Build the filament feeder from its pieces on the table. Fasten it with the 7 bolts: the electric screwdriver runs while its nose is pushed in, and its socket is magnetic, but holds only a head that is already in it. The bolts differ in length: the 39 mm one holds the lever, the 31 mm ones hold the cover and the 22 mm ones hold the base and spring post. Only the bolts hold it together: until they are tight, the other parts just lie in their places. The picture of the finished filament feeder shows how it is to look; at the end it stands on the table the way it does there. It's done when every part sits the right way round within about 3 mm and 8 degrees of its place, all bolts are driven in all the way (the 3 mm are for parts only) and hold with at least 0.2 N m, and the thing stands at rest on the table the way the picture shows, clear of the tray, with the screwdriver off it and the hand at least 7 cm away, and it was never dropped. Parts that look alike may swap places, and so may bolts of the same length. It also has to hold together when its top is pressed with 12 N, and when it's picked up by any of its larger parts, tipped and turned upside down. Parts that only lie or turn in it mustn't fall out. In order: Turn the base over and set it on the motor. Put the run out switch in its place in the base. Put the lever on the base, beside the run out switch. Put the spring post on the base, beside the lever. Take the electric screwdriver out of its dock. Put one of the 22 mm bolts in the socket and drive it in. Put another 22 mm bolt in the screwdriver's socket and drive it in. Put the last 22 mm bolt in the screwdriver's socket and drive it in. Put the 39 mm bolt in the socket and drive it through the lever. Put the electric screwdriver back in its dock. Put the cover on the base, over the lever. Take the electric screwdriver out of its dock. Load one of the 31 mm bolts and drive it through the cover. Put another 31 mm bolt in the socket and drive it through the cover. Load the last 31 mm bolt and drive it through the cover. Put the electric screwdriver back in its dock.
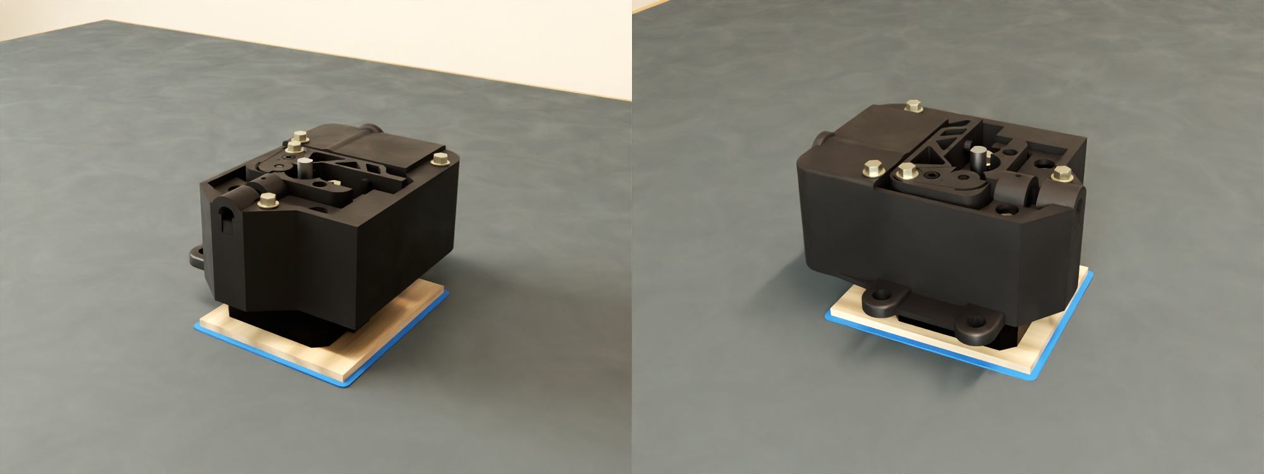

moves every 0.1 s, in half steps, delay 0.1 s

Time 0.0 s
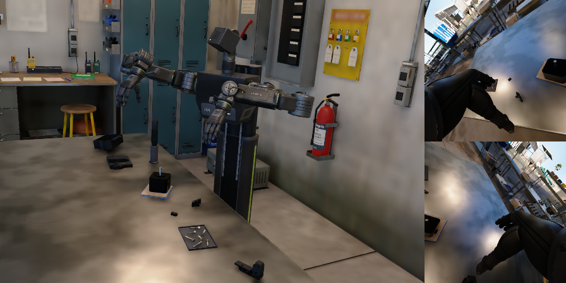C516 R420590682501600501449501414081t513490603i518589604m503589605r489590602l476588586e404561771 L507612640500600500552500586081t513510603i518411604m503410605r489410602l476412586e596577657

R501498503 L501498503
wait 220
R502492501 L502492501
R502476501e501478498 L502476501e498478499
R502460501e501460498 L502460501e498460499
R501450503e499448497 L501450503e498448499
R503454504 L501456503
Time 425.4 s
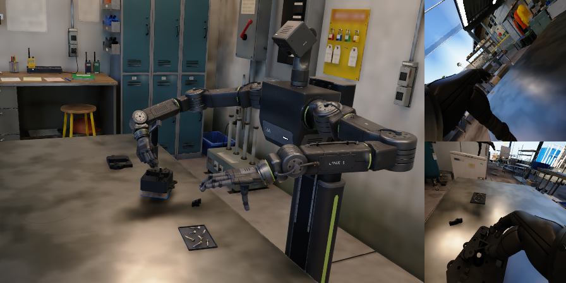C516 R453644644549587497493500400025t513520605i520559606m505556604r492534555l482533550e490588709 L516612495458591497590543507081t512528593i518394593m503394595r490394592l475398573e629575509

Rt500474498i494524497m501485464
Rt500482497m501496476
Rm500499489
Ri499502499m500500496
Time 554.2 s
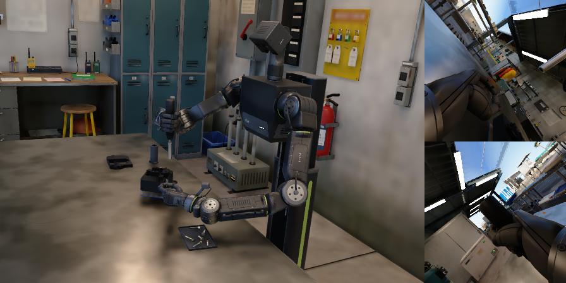C516 R481583585579491440439485422000t530554586i516529561m505528561r492524559l483523557e476612699 L469644595457480588590499544000t514465589i516455591m505462553r492464547l482465543e581641582

Ri501508481 Lt503487492
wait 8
Rl498512482
Ri502508481
R501504503500502500500m500511484 L501496503500498500500
R495522502500506500500 L501492503498490499500
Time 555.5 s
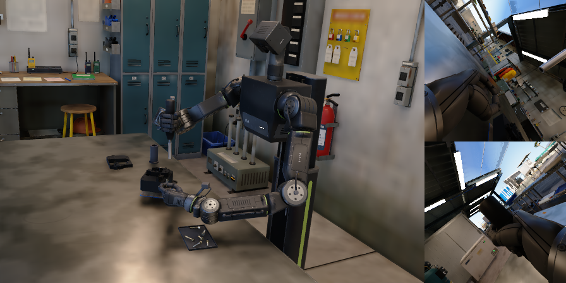C516 R481583585579491440439485422000t530554586i516529561m504528561r492524559l483523557e476612699 L469644595457480588590499544000t514465589i516455591m505462553r492464547l482465543e581641582

R488542501502510501500 L503488504499480497500
R486556502501512503500r499513483 L505484504497472496500
R488558503501510503500 L505482504497470496500
R493544501 L504484502499476497500
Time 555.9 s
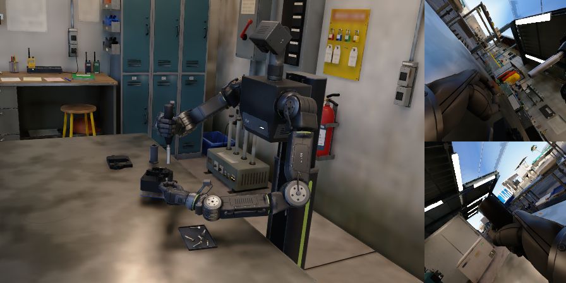C516 R479589585577491436436485425000t531554586i517529561m505528561r493524559l483523557e478616700 L469643595449482584585499552000t514465589i516455591m505462553r492464547l482465543e584642583

R497526501 L502488501499484497500t503488493i503513490
R502512501i501508481 L502490501
L502492501500496500500
hold
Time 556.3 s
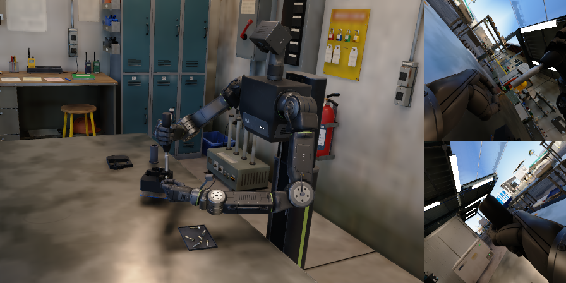C516 R478594585575491435434485426000t531554586i517529561m505528561r493524559l483523557e481620700 L469641595439483578579498561000t514465589i516454592m505462553r492464547l482465543e587643585

R501498503
hold
Lt503489493
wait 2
L501498503
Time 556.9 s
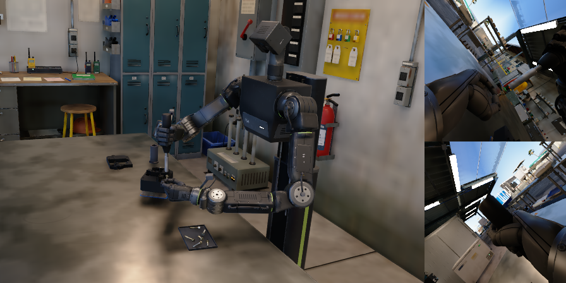C516 R478595585575491434434485426000t531554586i516529561m505528561r493524559l483523557e481620700 L469640595439483577579498562000t514465589i516454591m505462553r492464547l482465543e588643585

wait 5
Rm500511485
Li503514489
hold
hold
Lt503489494
hold
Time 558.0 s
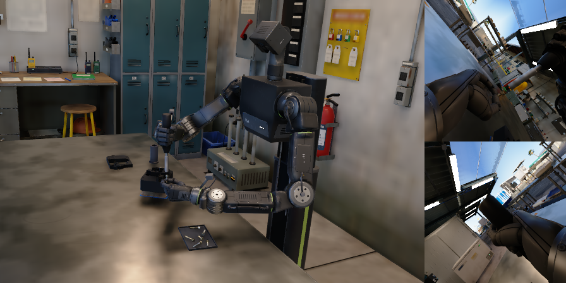C516 R478595585575491434434485426000t531554586i516529561m505528561r493524559l483523557e481620700 L469640595439483577579498562000t514465589i516455591m505462553r492464547l482465543e587643585

hold
hold
Li503514489
Lt504489494
hold
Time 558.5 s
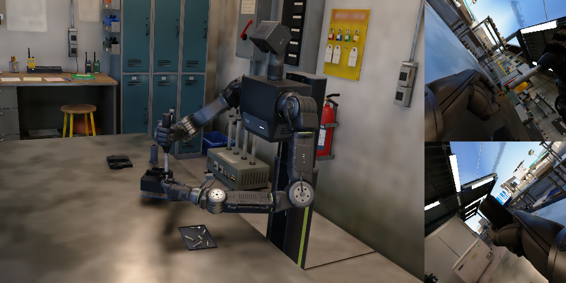C516 R478595585575491434434485426000t531554586i516529561m505528561r493524559l483523557e481620700 L469640595439483577579498562000t514465589i516455592m505462553r492464547l482465543e587643585

hold
Lt503489494
hold
hold
